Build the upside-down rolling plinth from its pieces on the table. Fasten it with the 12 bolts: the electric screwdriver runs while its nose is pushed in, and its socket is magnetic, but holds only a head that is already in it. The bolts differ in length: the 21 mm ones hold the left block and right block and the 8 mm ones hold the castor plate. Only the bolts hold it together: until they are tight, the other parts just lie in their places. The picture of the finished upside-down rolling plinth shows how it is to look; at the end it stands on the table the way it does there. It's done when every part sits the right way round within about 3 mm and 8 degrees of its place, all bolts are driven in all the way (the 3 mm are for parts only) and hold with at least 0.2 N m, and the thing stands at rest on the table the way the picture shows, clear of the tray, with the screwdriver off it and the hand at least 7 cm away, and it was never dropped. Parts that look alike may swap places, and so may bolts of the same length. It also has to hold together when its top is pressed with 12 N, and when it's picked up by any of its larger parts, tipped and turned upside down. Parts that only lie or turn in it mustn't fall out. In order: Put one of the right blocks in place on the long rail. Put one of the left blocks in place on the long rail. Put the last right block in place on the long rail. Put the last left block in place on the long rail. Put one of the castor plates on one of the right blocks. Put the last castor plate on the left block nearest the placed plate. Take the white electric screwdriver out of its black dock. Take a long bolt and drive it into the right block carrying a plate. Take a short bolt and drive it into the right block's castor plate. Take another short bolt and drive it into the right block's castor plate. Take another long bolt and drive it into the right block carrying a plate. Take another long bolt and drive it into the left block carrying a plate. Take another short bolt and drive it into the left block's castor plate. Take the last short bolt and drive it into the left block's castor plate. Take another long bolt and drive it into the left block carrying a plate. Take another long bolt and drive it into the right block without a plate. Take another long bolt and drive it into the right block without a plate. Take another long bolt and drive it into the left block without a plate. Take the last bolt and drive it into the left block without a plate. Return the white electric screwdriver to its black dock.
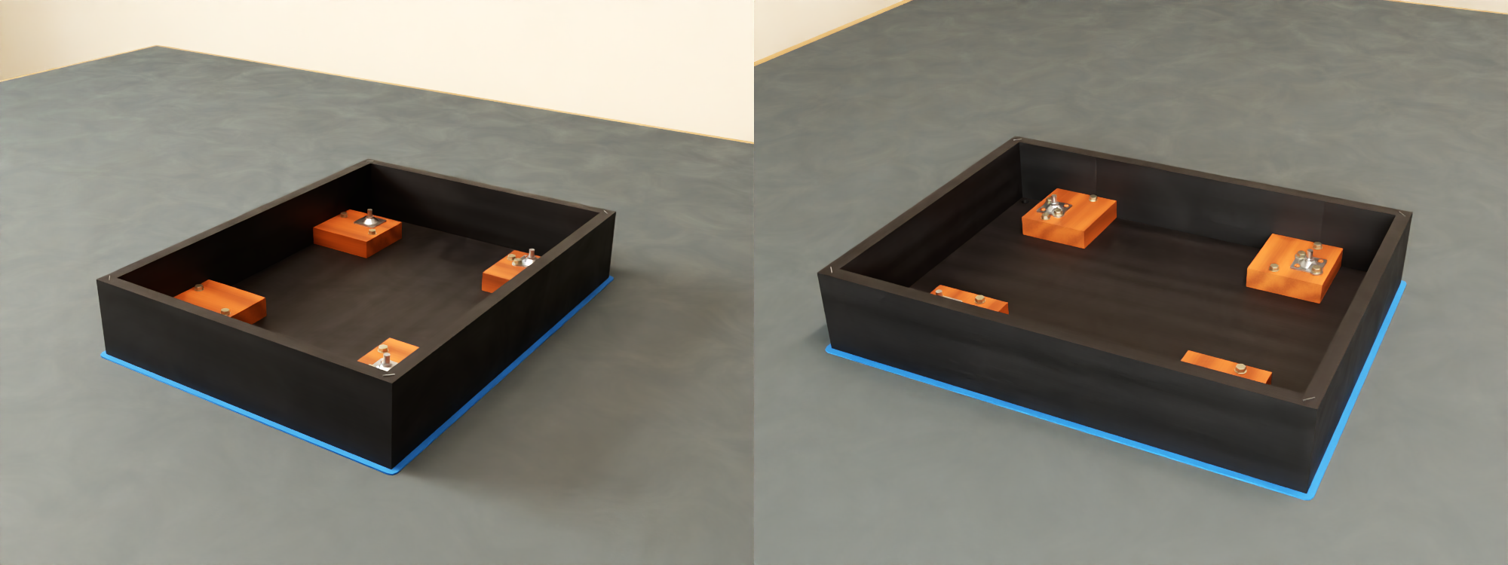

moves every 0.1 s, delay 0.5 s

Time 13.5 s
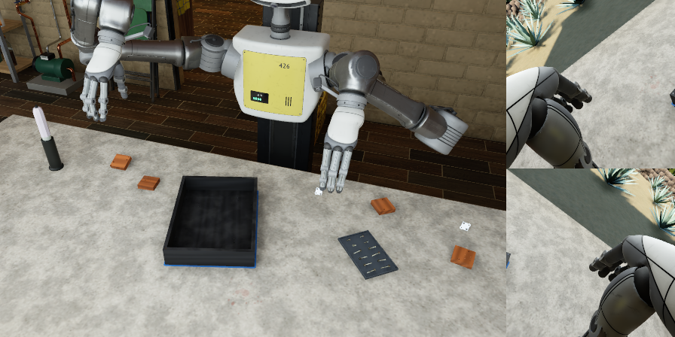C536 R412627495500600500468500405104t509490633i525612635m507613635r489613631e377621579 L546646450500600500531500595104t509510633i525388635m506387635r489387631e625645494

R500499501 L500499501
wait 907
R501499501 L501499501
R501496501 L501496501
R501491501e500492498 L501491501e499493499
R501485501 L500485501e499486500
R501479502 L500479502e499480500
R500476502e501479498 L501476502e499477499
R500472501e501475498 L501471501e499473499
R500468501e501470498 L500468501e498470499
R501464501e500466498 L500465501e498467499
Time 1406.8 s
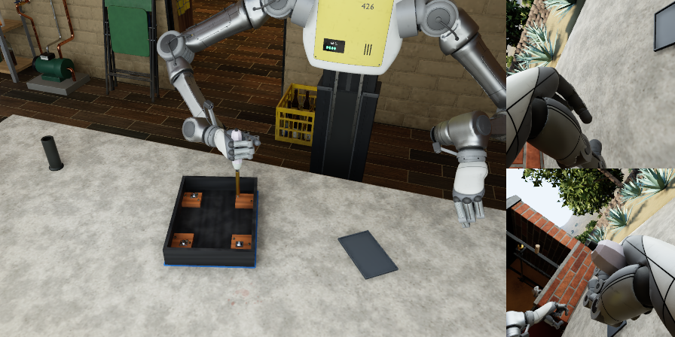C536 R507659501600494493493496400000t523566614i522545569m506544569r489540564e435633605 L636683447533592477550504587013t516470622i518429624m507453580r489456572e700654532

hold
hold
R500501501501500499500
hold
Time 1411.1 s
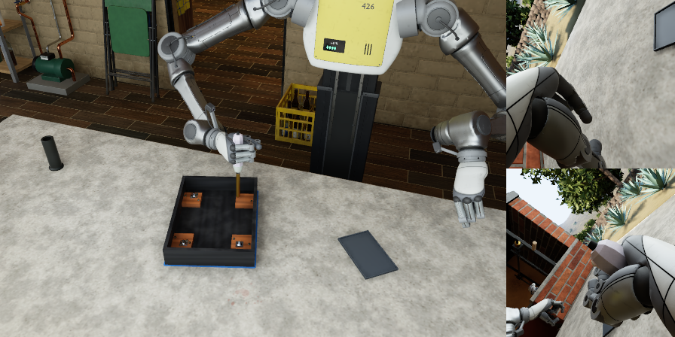C536 R508662501600496493493496400000t523566614i522545569m506543569r489540564e435634604 L636683447532592477550504587013t516470622i518429624m507453580r489456572e700654532

R500503501
hold
R499503502m500503497
Rr499507494
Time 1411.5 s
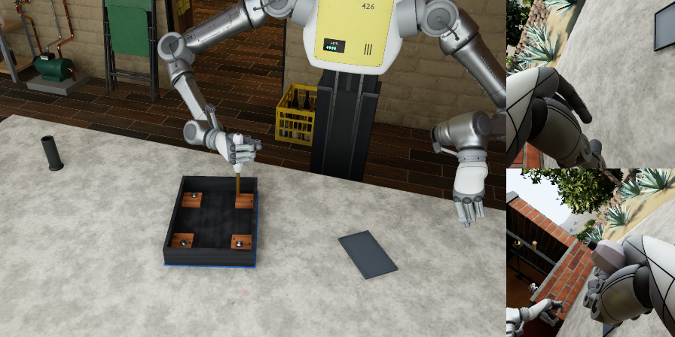C536 R508662501600496493493496400000t523566614i522545569m506543569r489540564e435633603 L636683447533592477550504587013t516470622i518429624m507453580r489456572e700654532

R500504501
R500503501
hold
R500503501
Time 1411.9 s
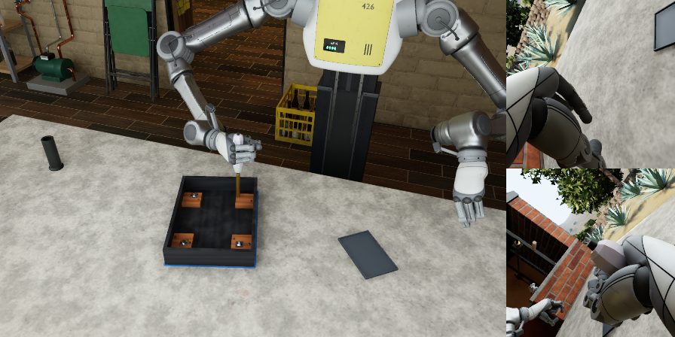C536 R508662501600496493493496400000t523566614i522545569m506544569r489540564e435633603 L636683447532592477550504587013t516470622i518429624m507453580r489456572e700654532

hold
hold
R500503502
hold
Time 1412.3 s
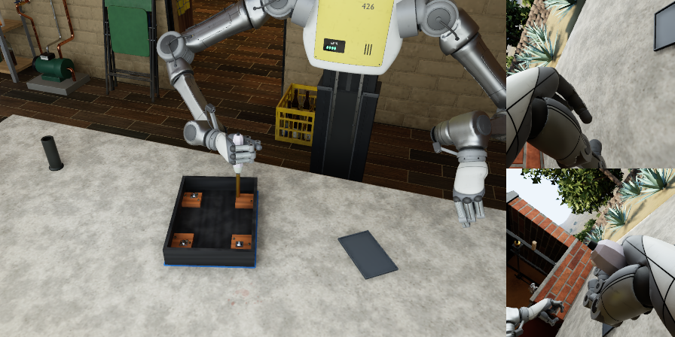C536 R508663501600497493493496400000t523566614i522545569m506544569r489540564e435633603 L636683447533592477550504587013t516470622i518429624m507453580r489456572e700654532

R499503501
Ri500507494
R500503501
hold
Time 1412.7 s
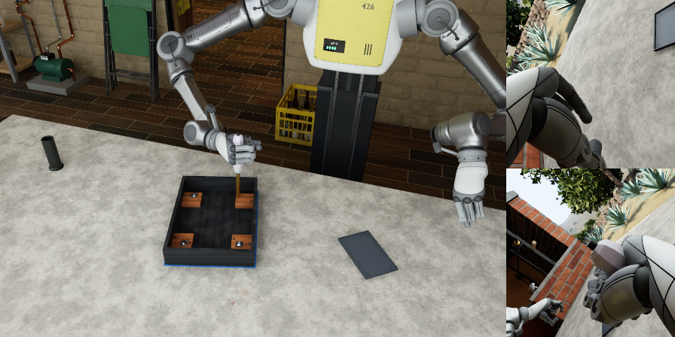C536 R508663501600497493493496400000t523566614i522545569m506544569r489540564e435633603 L636683447533592477550504587013t516470622i518429624m507453580r489456572e700654532

R500504501m500503497r499507494
hold
hold
hold
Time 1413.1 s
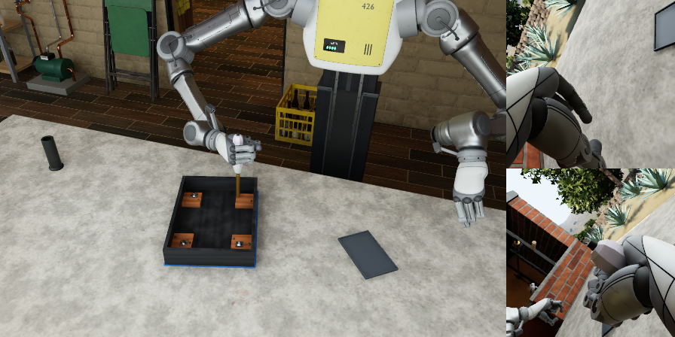C536 R508663501600497493493496400000t523566614i522544569m506543569r489540564e435633603 L636683447532592477550504587013t516470622i518429624m507453580r489456572e700654532

hold
hold
hold
hold
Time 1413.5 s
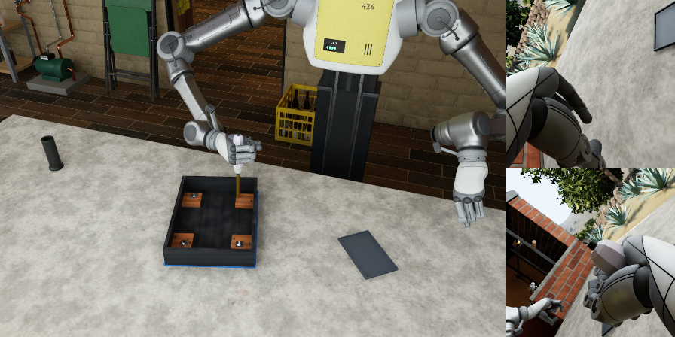C536 R508663501600497493493496400000t523566614i522545569m506544569r489540564e435633603 L636683447532592477550504587013t516470622i518429624m507453580r489456572e700654532

hold
Ri501506493
Rr500506493
Rm500503496
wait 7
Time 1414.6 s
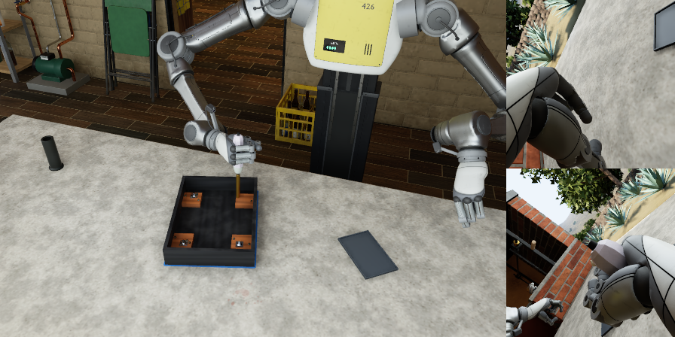C536 R508663500600497493493496400000t523566614i522545569m506543569r490540564e435633603 L636683447532592477550504587013t516470622i518429624m507453580r489456572e700654532

hold
hold
hold
hold
Rr499507493
hold
hold
Rm499503497
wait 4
R499500502
R497495502m500503497
R497486502
R498475501
R500467501i501507494
R501469502
R501479501m501503497
R500489500
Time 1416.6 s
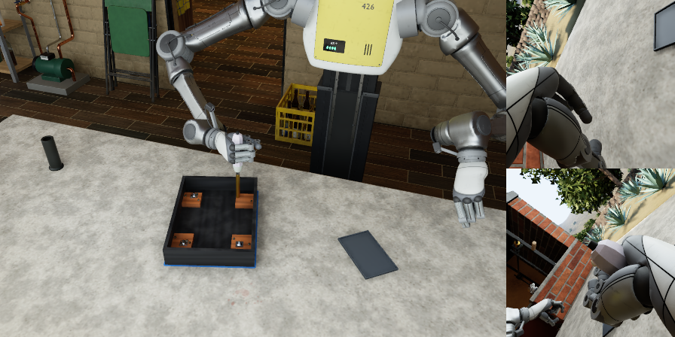C536 R507661501600495493493496400000t523566614i522544569m505543569r489540564e434632604 L636683447533592477550504587013t516470622i518429624m507453580r489456572e700654532

R500497501
hold
hold
hold
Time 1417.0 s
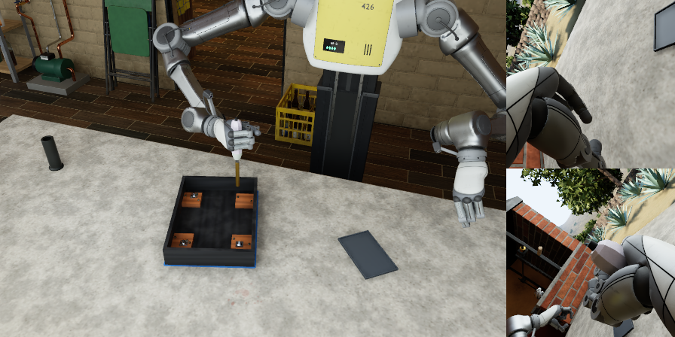C536 R507649501600494493493497400000t523566614i522545569m506544569r489540564e432626605 L636683447533592477550504587013t516470622i518429624m507453580r489456572e700654532

hold
hold
hold
Rm499503496
hold
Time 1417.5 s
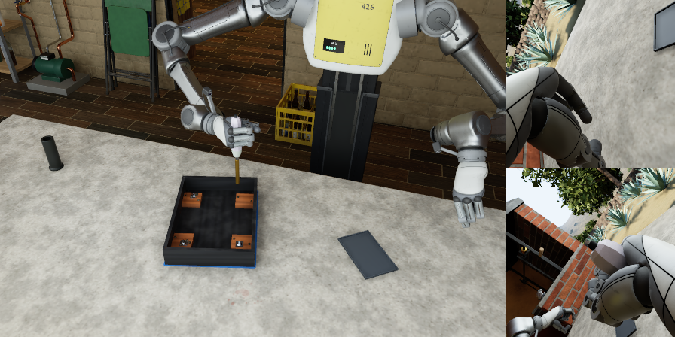C536 R507649501600494493493497400000t523566614i522545569m506544569r489540564e432625606 L636683447533592477550504587013t516470622i518429624m507453580r489456572e700654532

hold
hold
hold
Ri500506494
hold
hold
Rm501504497
hold
hold
hold
hold
hold
Ri501506493
hold
hold
hold
Rm499503496
hold
hold
hold
hold
hold
hold
hold
Rm501503497
hold
Ri501506494
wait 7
Rm499503497
hold
hold
hold
hold
hold
Rr500507494
Rm501503497
hold
hold
hold
Rr499507493
hold
hold
hold
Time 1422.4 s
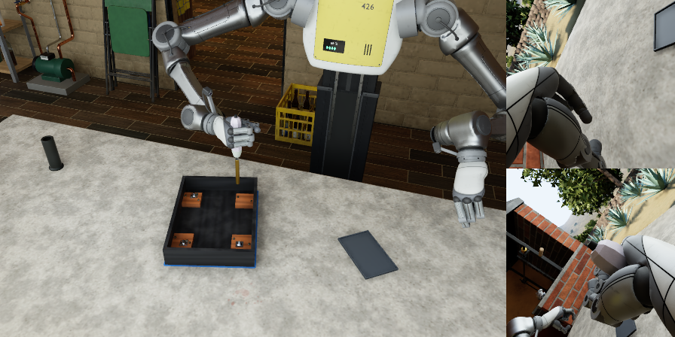C536 R507649501600494493493497400000t523566614i522545569m505544569r489540564e432625606 L636683447533592477550504587013t516470622i518429624m507453580r489456572e700654532

hold
Rm499503497
hold
hold
hold
hold
hold
hold
hold
Rm501503497
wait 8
Ri500507494m499503496
hold
hold
Rr499506493
hold
hold
Ri501506494
Rm501503497
hold
hold
hold
Rr500507493
hold
hold
hold
Ri501506493
hold
hold
Rm499503497
hold
hold
hold
hold
hold
hold
Rm501503497
hold
hold
hold
hold
hold
Ri501506494
hold
hold
Rm499503497
hold
hold
hold
Rr499507494
hold
hold
hold
Rm501503496
hold
hold
hold
hold
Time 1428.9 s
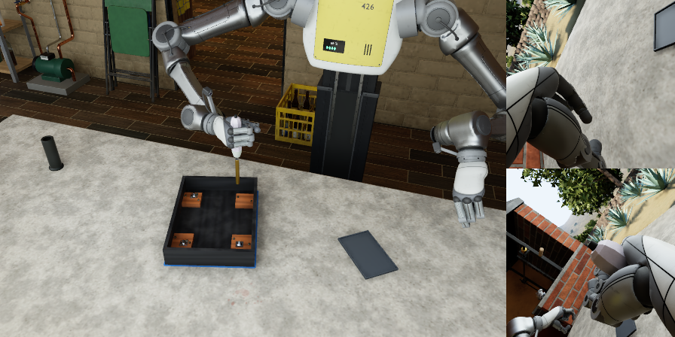C536 R507649501600494493493497400000t523566614i522545569m506544569r489540564e432625606 L636683447533592477550504587013t516470622i518429624m507453580r489456572e700654532

Rm500503497
Ri500507494r499507493
hold
hold
hold
hold
hold
Rr500507493
hold
Rm499503497
hold
Ri501506494
hold
hold
hold
Rm501503496
Ri501506493
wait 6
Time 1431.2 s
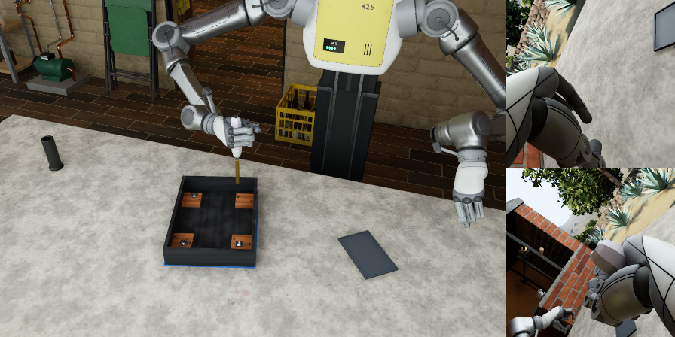C536 R507649501600494493493497400000t523566614i522544569m505544569r489540564e432625606 L636683447533592477550504587013t516470622i518429624m507453580r489456572e700654532

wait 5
Rm499503497
hold
Rr499506493
hold
Rm500503497
hold
hold
hold
hold
Rm501503497
hold
Ri501507494
hold
Rr500507493
hold
hold
hold
hold
Rm499503497
hold
hold
hold
hold
Rr499507494
Ri500506494
hold
Rm501503497
hold
hold
hold
hold
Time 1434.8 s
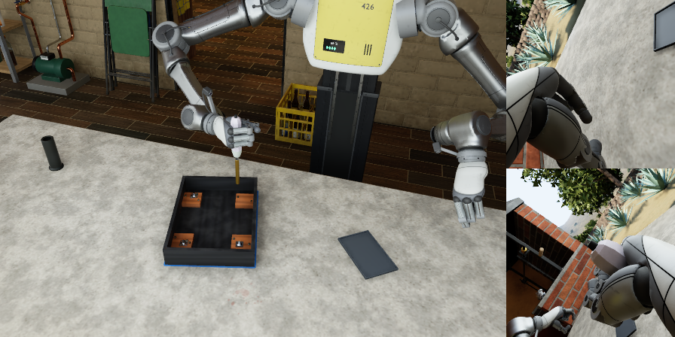C536 R507649501600494493493497400000t523566614i522545569m505544569r489540564e432625606 L636683447533592477550504587013t516470622i518429624m507453580r489456572e700654532

hold
hold
Ri501506493
hold
Rr499506493
Rm499502496
hold
hold
Rm500503497r500507493
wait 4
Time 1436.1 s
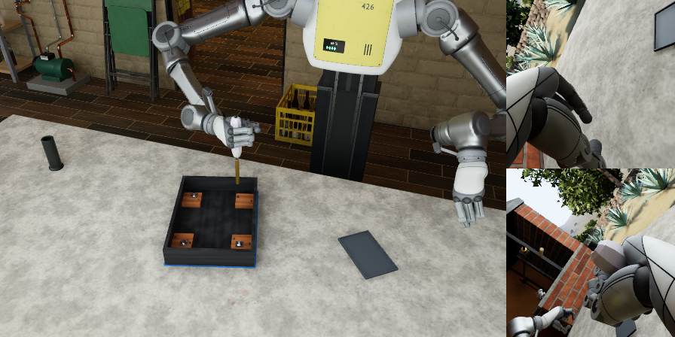C536 R507649501600494493493497400000t523566614i522544569m506543569r489540564e432625606 L636683447533592477550504587013t516470622i518429624m507453580r489456572e700654532

hold
hold
hold
Rm501503497
hold
hold
hold
Ri501506494m500503497
Rr499507494
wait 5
Rm499503497
hold
hold
hold
hold
Rr500507493
hold
Rm501503497
hold
hold
hold
Ri501507494
hold
hold
hold
hold
Rm499503497
Ri500506494 B500496500
B500485500
B500470500
Rr499506493 B500457500
B500447499
B500442499
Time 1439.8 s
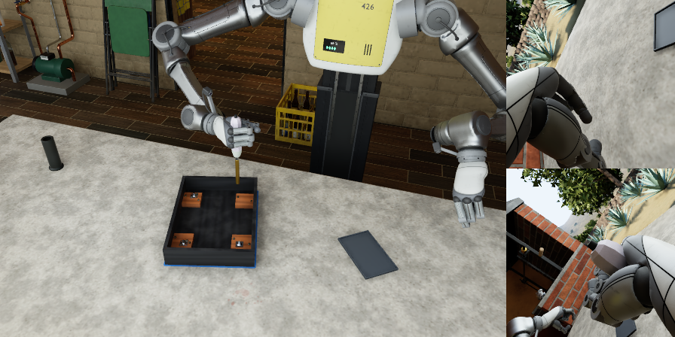C536 R507649501600494493493497400000t523566614i522545569m506544569r490540564e431625606 L636683447533592477550504587013t516470622i518429624m507453580r489456572e700654532

B500440500
Rm501503497 B500443500
B500450500
B500461500
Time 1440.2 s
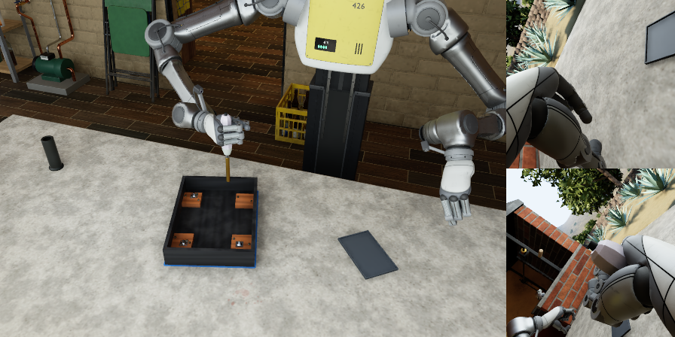C536 R494649505600494493493497400000t523566614i522545569m505544569r489540564e415625611 L623683451532592477550504587013t516470622i518429624m507453580r489456572e684654537

B500474500
B500488499
Ri501506493m500503496
hold
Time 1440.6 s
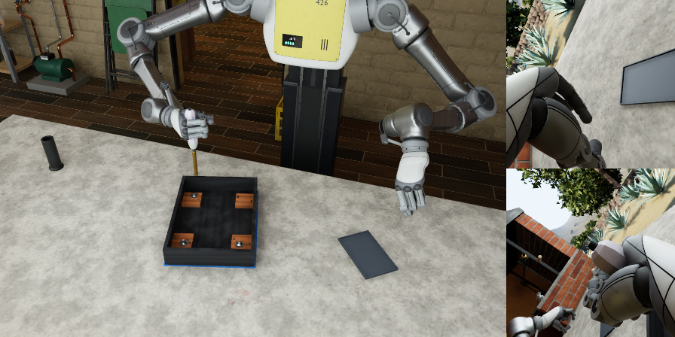C536 R470649513600494493493496400000t523566614i522545569m506544569r489540564e393625619 L599683459533592477550504587013t516470622i518429624m507453580r489456572e661654545

hold
hold
hold
hold
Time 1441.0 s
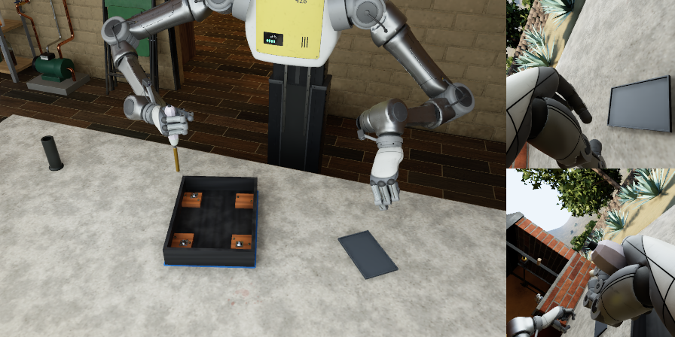C536 R461649516600494493492497400000t523566614i522545569m506544569r489540564e386626621 L590683462533592477550504587013t516470622i518429624m507453580r489456572e655654547

hold
hold
hold
Rr500507494
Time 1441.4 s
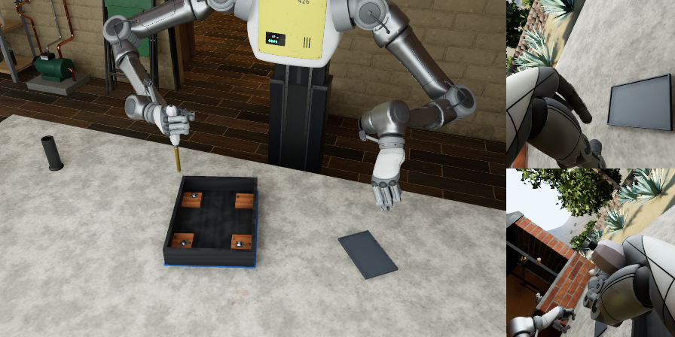C536 R461649516600494493492497400000t523566614i522545569m506543569r489540564e386625621 L590683462532592477550504587013t516470622i518429624m507453580r489456572e655654547

hold
hold
Rm499504497
hold
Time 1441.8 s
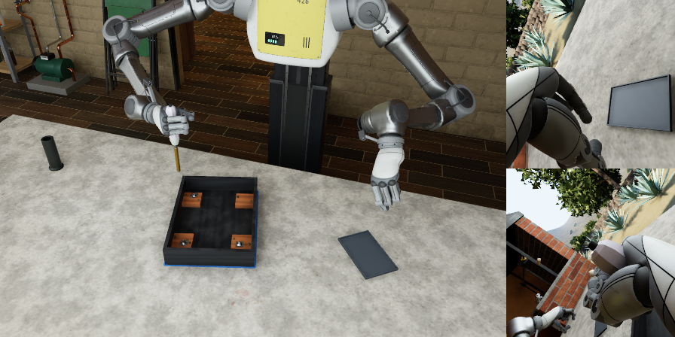C536 R461649516600494493492497400000t523566614i522545569m506543569r489540564e386625621 L590683462532592477550504587013t516470622i518429624m507453580r489456572e655654547

hold
Ri501506494
Rm500503497
hold
hold
Rr499507493
hold
Rm501503496
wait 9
Rm499503497
hold
hold
hold
hold
hold
hold
hold
Rm501503497
hold
hold
hold
hold
Rr499506493
hold
Ri500506494
hold
Rm499503497
hold
Rr500507493
hold
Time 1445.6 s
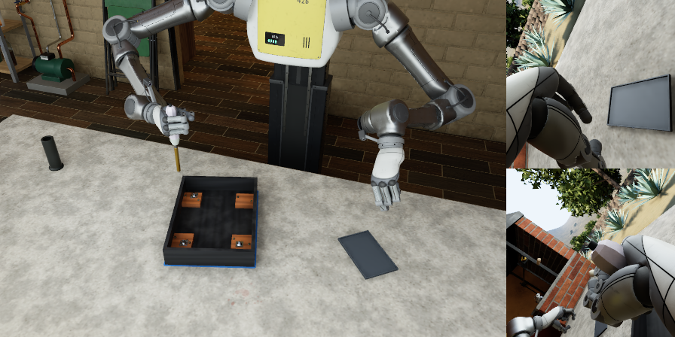C536 R461649516600494493492497400000t523566614i522545569m506544569r489540564e386625621 L590683462532592477550504587013t516470622i518429624m507453580r489456572e655654547

hold
hold
hold
Rm501503496
hold
hold
Ri501506494
hold
Rm500503497
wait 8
R500498501
R500490501
R499480501m499503497
R495469501500501501500
R488462502500503501500
R473471505500508501500
R457486508500512500500m500503497
R449496509499514500500
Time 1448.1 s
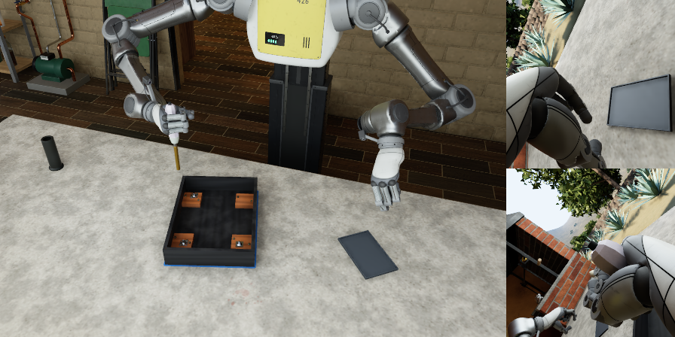C536 R461645516600494493492497400000t523566614i522545569m506544569r489540564e385623622 L590683462533592477550504587013t516470622i518429624m507453580r489456572e655654547

R448498509499514500500
R449499508500514500500i501506493
R450499508500515500500m501503497
R449500508500515500500
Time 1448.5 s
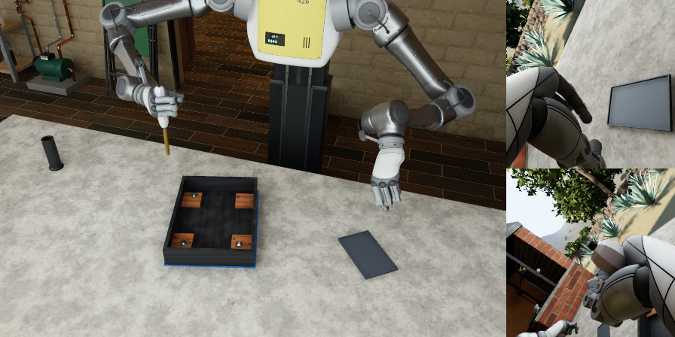C536 R452634517599495485484497401000t523566614i522545569m505544569r489540564e383616627 L590683462532592477550504587013t516470622i518429624m507453580r489456572e655654547

R449502508500515500500
R448502508499515500500
R448501509499515500500
R448500509500515500500r499507494
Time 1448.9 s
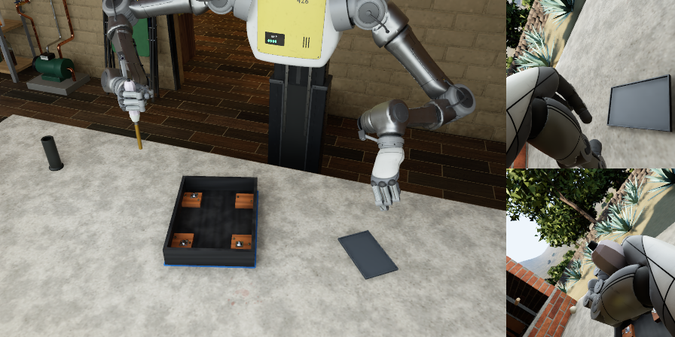C536 R427633519592495462462497408000t523566614i522545569m506544569r489540564e384609643 L590683462532592477550504587013t516470622i518429624m507453580r489456572e655654547

R449501509500515500500
R450502509500515500500i501506494
R450502509500515500500
R450500508500515501500
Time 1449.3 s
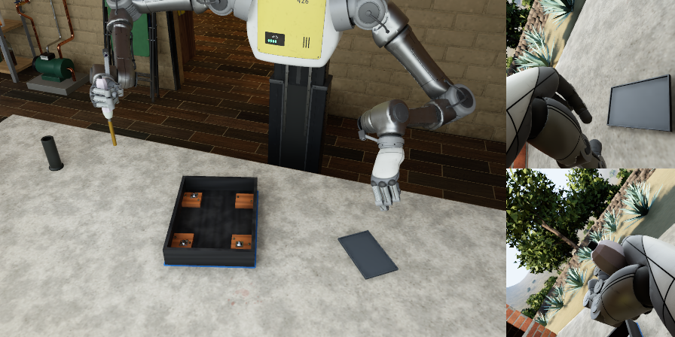C536 R404634522582495444443496418000t523566614i522545569m506544569r489540564e386607650 L590683462532592477550504587013t516470622i518429624m507453580r489456572e655654547

R450499507500515501500m499503497
R451500508500515500500
R451501508500515500500
R451501508500515500500
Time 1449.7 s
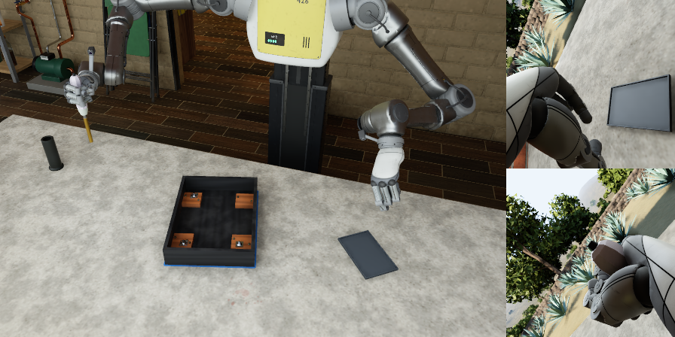C536 R385635524571495430429496429000t523566614i522545569m506544569r489540564e387607654 L590683462532592477550504587013t516470622i518429624m507453580r489456572e655654547

R453500508500515500500
R461500506500512500500
R472500504500509500500
R485500502501506501500m501502496e501508497
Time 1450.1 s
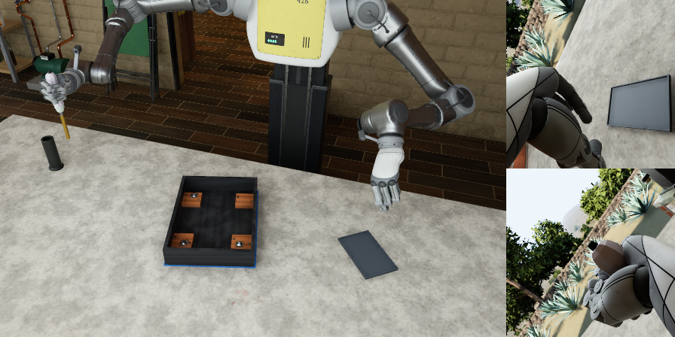C536 R360636527553494415415496447000t523566614i522545569m505544569r489540564e389612657 L590683462533592477550504587013t516470622i518429624m507453580r489456572e655654547

Rr499507493
R500498501
hold
Rm500503497
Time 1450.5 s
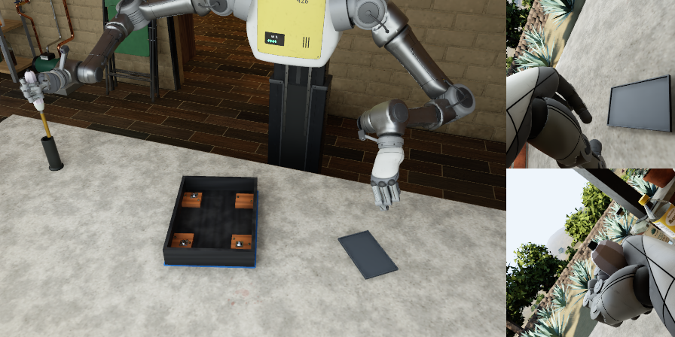C536 R344636529540494408408496461000t523566614i522545569m505544569r489540564e390617657 L590683462533592477550504587013t516470622i518429624m507453580r489456572e655654547

R501498501501500500500i500507494
R501498501r500507493
hold
hold
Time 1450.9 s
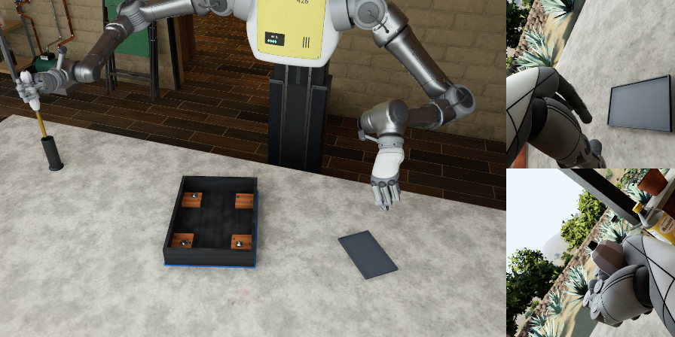C536 R341636529536494407407496464000t523566614i522544569m506543569r489540564e391619656 L590683462533592477550504587013t516470622i518429624m507453580r489456572e655654547

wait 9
Ri501506493
Rm499503497
hold
hold
hold
Rm500503497
hold
hold
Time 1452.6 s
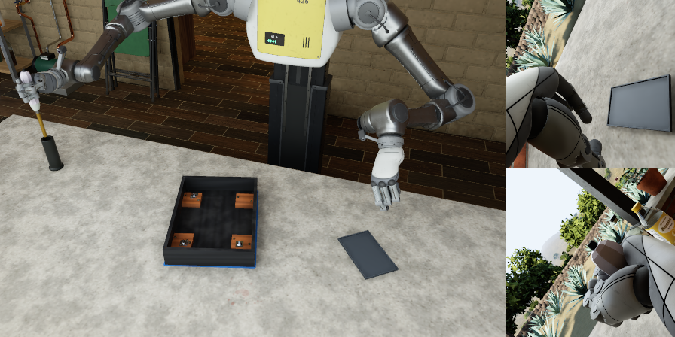C536 R341636529536495407407496464000t523566614i522545569m505544569r489540564e391618656 L590683462533592477550504587013t516470622i518429624m507453580r489456572e655654547

R502501501m501503497
R501508503r499507494
R501518504
R502530503i501506494
R502538501
R502539501
R502535501
R502526501501500500500
R501518501
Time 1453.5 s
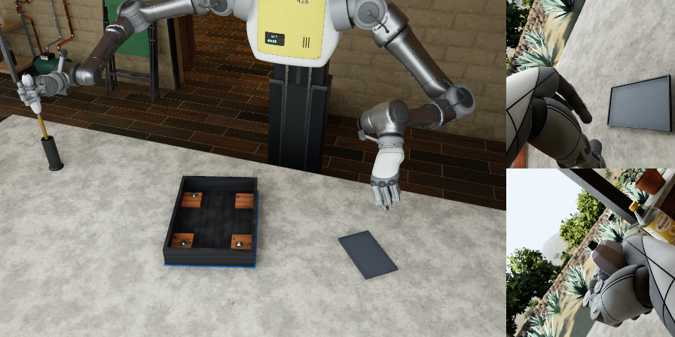C536 R341642530536495407407496464000t523566614i522545569m506544569r489540564e391622655 L590683462533592477550504587013t516470622i518429624m507453580r489456572e655654547

R501515501
R501512500
R501505500
Rm499503497
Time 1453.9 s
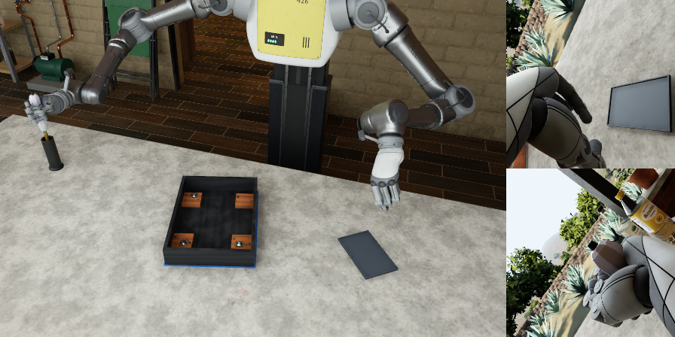C536 R342659530536494407407496464000t523566614i522545569m506544569r489540564e392630650 L590683462533592477550504587013t516470622i518429624m507453580r489456572e655654547

hold
hold
R501498501500500500500t501506496i500501499m500500499r500500499
Rt500503500i499496508m500499502
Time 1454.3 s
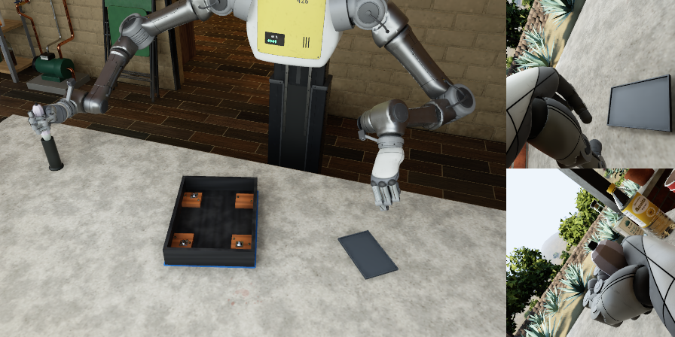C536 R341665530536494407407497464000t523566614i522545569m506544569r489540564e393632648 L590683462533592477550504587013t516470622i518429624m507453580r489456572e655654547

Rt497489510i500497534m500499517r500498509
Rt492461522i502522561m500521551r499503536
Rt489442518i503557561m501552561r498540563
Rt491450506i503568538m501563545r499569555
Rt494463497i501541505m501543515r500562528
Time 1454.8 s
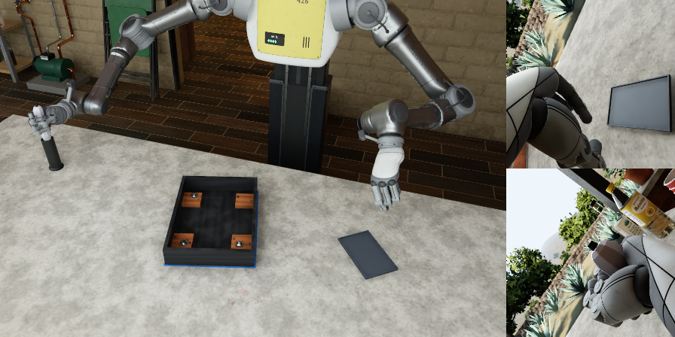C536 R341665530536494407407497464000t523566614i522544570m505543570r489540565e393632647 L590683462533592477550504587013t516470622i518429624m507453580r489456572e655654547

Rt497480496i500520496m500518501
Rm500512499r501515498
Rr500510498
Ri500504499r500507499
